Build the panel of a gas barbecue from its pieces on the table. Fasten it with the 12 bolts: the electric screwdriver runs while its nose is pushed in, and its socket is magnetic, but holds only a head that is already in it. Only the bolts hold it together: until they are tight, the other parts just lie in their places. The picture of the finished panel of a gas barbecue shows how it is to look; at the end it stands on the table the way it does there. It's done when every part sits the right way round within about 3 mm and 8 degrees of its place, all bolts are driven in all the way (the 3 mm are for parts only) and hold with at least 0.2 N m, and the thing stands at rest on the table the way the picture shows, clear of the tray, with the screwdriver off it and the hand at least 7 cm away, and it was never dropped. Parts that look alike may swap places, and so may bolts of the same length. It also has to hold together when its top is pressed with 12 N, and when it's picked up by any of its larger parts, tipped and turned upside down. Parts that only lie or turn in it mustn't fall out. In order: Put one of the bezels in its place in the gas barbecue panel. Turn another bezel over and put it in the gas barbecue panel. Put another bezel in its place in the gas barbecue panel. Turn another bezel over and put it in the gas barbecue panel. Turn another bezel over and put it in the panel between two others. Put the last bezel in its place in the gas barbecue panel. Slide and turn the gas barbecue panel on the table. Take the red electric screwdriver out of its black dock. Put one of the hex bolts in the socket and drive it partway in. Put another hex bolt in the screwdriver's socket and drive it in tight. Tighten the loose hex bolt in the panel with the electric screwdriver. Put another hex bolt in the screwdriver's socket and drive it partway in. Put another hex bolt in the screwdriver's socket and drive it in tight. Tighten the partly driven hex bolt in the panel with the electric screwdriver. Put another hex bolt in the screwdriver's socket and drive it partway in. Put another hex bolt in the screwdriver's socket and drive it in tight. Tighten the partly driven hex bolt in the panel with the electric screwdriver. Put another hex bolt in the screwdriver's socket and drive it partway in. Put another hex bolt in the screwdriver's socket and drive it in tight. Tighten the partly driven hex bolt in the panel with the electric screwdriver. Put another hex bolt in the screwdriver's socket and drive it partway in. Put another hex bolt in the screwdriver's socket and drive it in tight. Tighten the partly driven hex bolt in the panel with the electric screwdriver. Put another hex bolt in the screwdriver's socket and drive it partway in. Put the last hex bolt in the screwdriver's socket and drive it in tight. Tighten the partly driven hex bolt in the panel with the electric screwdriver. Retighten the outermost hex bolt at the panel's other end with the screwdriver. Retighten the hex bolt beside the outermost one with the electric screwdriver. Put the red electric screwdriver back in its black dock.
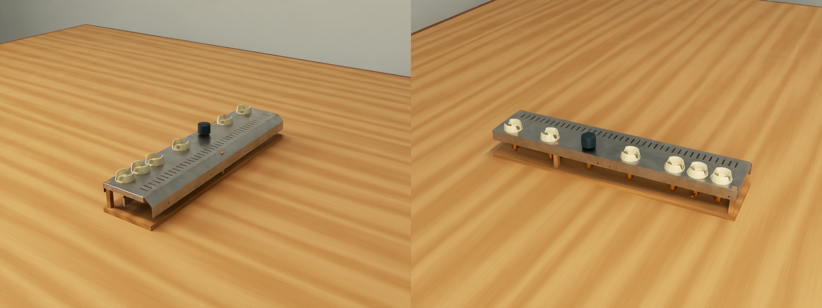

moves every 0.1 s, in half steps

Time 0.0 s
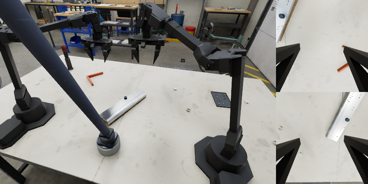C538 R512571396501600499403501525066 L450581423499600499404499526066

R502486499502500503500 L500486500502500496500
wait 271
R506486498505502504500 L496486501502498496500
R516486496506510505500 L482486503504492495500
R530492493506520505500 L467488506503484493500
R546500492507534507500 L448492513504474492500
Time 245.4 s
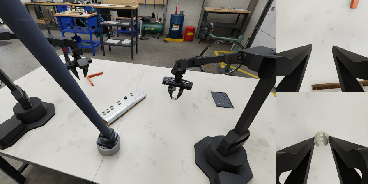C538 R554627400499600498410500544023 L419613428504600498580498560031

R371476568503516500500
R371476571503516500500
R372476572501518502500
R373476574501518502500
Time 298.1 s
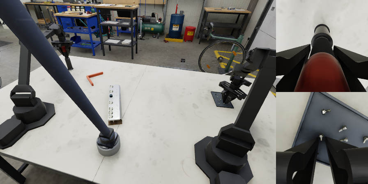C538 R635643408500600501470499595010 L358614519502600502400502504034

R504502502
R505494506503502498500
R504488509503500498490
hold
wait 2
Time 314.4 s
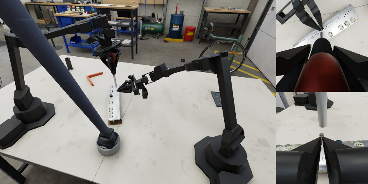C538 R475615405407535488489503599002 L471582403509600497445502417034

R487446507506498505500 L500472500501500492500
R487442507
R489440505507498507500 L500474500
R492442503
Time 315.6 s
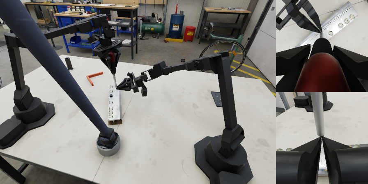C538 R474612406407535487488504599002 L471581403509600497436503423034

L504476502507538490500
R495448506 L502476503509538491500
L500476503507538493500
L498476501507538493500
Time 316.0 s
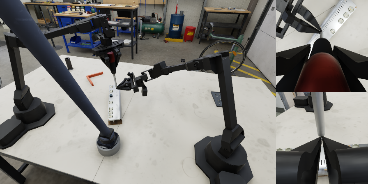C538 R474612406407535488488504599002 L471581404509600498421506439034

R494448502 L498476497505538494500
L498476497504538492500
L499476496504540492500
L501476494503540490500
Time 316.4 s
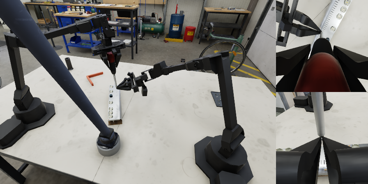C538 R474612406407535488488504599002 L471581404509600498409507458034

L503476498506538491500
L504476499506538491500
L503476500509538491500
R494446502 L501478502510538493500
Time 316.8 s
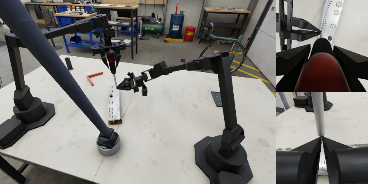C538 R474612406407535488488504599002 L471581404509600498403509479034

L500478500508538494500
R493446500507500510500 L499480498505538494500
R493444500 L499480498505538494500
R492442499 L500482497503534493500
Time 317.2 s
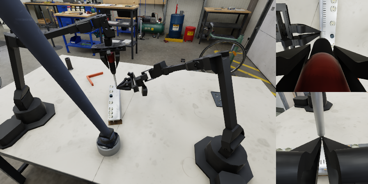C538 R474612407407535488489504599002 L471581404509600498400509502034

R492440499508500511500 L502482499501510494500
R492438499 L502484499498484494500
L502484499496464495500
L502484499495454496500
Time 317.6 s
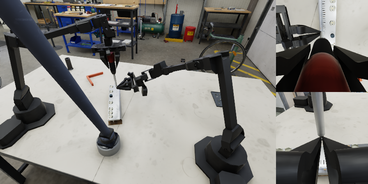C538 R474612407407535488488503599002 L471581404509600498400509500034

L502484499495452496500
L502484499495452496500
L500484497495454496500
L500486497495454496500
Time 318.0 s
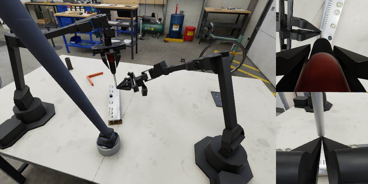C538 R474612407407535488489503599001 L471581404509600498404508472034

L500486497495452496500
L500486497495452496500
L500486497495452496500
L500486497495454496500
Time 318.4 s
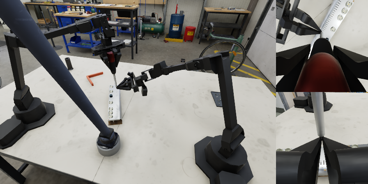C538 R474612407407535488489503599002 L471581404509600498416507447034

L500484497495454496500
L502484499495454496500
L500486497495452496500
L500486497495456496500
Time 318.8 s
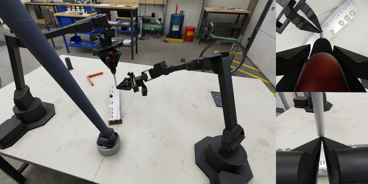C538 R474612407407535488489503599002 L471581404509600498431505428034

L500486497496474495500
L500486497499496496500
L500486497499508496500
hold
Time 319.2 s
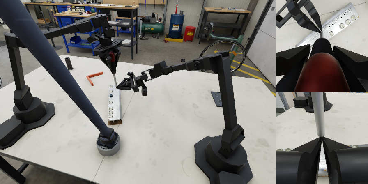C538 R474612407407535488488503599002 L471581404509600498441504420034

R493446500507500510500 L500482497501504494500
R494452499507500507500 L500480497
R494454499 L500478497
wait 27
R494460499505500506500
R496478501504500505500
R496492501501500502500
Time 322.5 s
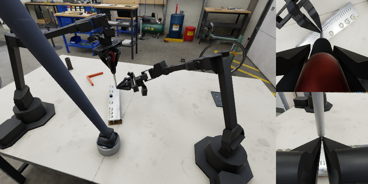C538 R474611406407535488488503599002 L471581404509600498439504421034

R496498501
R497502502
R500502503
R501500502
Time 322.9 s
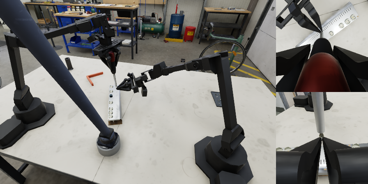C538 R474613406407535488488503599002 L471581404509600498439504421034

R504498502500502503500
R506496501500502503500
R506480501504502505500
R506468501
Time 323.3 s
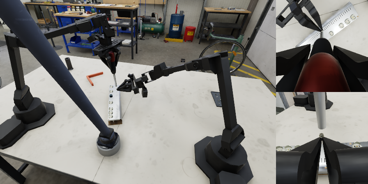C538 R474614406407535488488503599002 L471581404509600498439504421034

R506462501505500506500
hold
hold
hold
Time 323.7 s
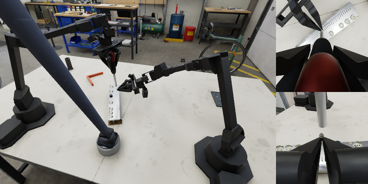C538 R475614406407535488488504599002 L471581404509600498439504421034

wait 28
R500462503
hold
hold
hold
hold
R495458504 L502480499
R491452504507500507500 L501476502
R488446504 L501476502501500492500
R485444506
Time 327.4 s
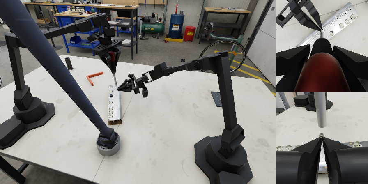C538 R475614406407535488488504599002 L471580404510600498439504421034

R486442505
R491444504 L498478501501500494500
R494444505
R495442504
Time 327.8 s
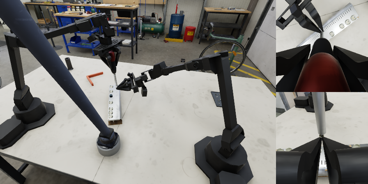C538 R474612406407535487488504599002 L471580404510599498439504421034

R495442504
L497480500
L497480500501510494500
L499480498503522493500
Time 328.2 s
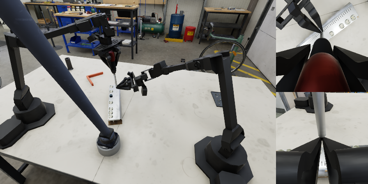C538 R474611406407535487488504599002 L471580404510599498439504421034

R496450505 L500480500504532492500
R496448508 L501478502507536493500
L501478504507536493500
L499480506508536494500
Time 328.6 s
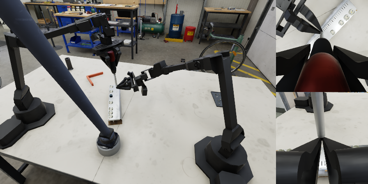C538 R474611406407535487488504599002 L472580404510599497424506435034

L497480507508538494500
R496448505 L495480504508538494500
L496480501506538495500
L496480498504538495500
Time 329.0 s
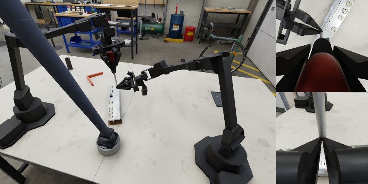C538 R474611406407535487488504599002 L471580404510599498412508453034

L498480497504538495500
L499480496504538492500
R494448505 L502480499506538491500
L504480502507538493500
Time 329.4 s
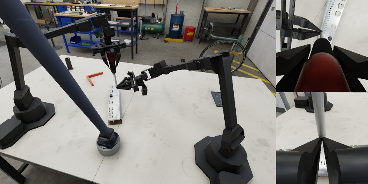C538 R474611406407535487488504599002 L471580404510599498405509471034

R494446505 L501480504508538494500
L496482505509538496500
L495482504508538497500
R495446504 L493482500506538498500
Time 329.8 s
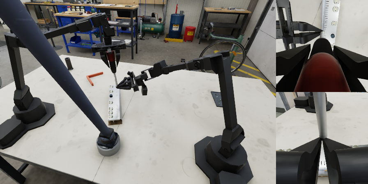C538 R474611406407535487488504599002 L472580404511599499401510496034

R494444505508500511500 L493482497505538496500
R494442505 L498484497504536495500
R494440505 L500484497503518493500
R492438506 L500484497499492496500
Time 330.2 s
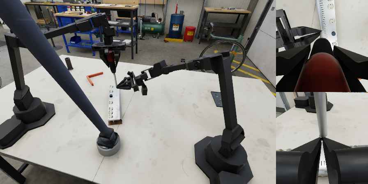C538 R474611406407535487488504599001 L471580404510599499402510515034

R492438506508502511500 L500486497496468495500
L500486497495456496500
L500486497495454496500
L499486498495454496500
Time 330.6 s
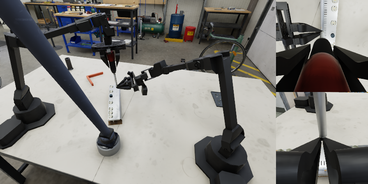C538 R474611406407535487488504599002 L471580404510599499401510498034

L499486498495454496500
L498486497495452496500
L499486498495452496500
L499486498495452496500
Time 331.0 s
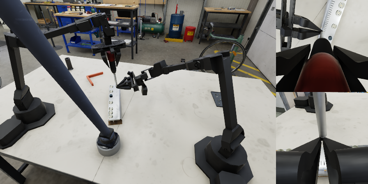C538 R474611406407535487488504599002 L471580404510599499406509467034

L499486498495454496500
L499486498495452496500
L499486498493452497500
L499486498493452497500
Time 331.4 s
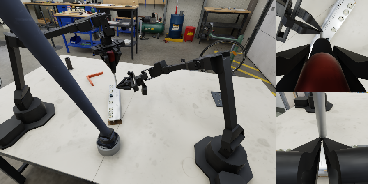C538 R474611406407535487488503599002 L471580404510599499419507442034

L499488498493454497500
L499488498493454497500
hold
L500488497500490497500
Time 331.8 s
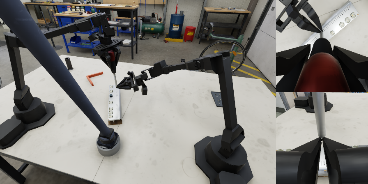C538 R474611406407535487488503599002 L471580404510599498436505423034

L500488497502506496500
hold
R492444503 L499484498
R492452503507500510500 L499480498
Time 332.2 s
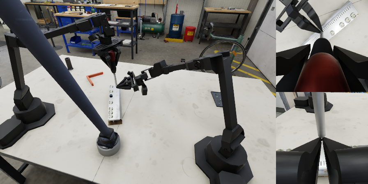C538 R474611407407535487488503599002 L471580404510599498435505425034

R492454503506500508500 L499480498501502494500
L499480498
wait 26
R495462504
R496478501504500505500
R498492501500500503500
R501496502500502503500
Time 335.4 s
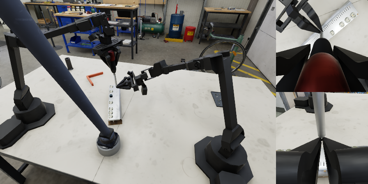C538 R474610407407535487488503599002 L471580404510599498434505425034

R501500502
R504502502
R504502502
R507500503
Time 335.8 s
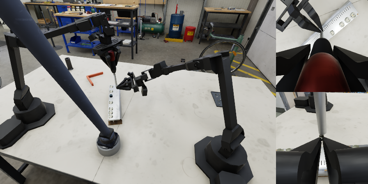C538 R474611406407535487488503599002 L471580404510599498434505425034

R507494503
R508478501504502505500
R507464503
R505460504506500505500
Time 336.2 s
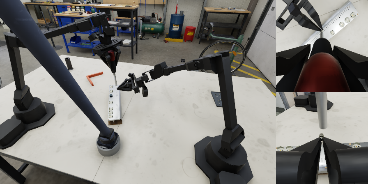C538 R475613406407535488488504599002 L471580404510599498434505425034

hold
hold
R501458502
hold
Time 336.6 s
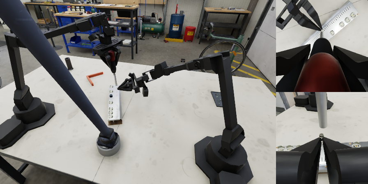C538 R475613406407535487488504599002 L471580404510599498434505425034

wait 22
R500462503
hold
hold
hold
hold
hold
hold
hold
hold
R498460504 L499480498
R494456505 L500476500
R491454504 L502474499503500493500
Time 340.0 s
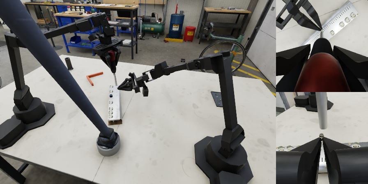C538 R475612406407535487488504599002 L471580404510599498434505425034

R487450507
R487448507 L502476499
R489446505
R492444503
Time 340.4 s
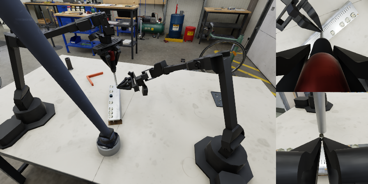C538 R474611406407535487488504599002 L471579404510599498434506425034

R494444502
R494444502
R492446503510498507500 L499478498501500494500
L499478498501506494500
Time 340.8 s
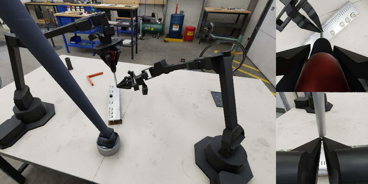C538 R474610406407535487488504599002 L471579404510599498434506425034

L500480497503518493500
R494452505509500509500 L500480497503530493500
R495450506 L503480498504536492500
L504480499506538491500
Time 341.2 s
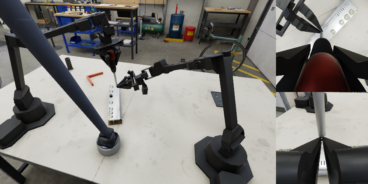C538 R474610406408536487487503599002 L471579404511599498425507434034

R495450506507502510500 L504480502509538491500
L501480504510538493500
L497480502509538496500
L496482501506538495500
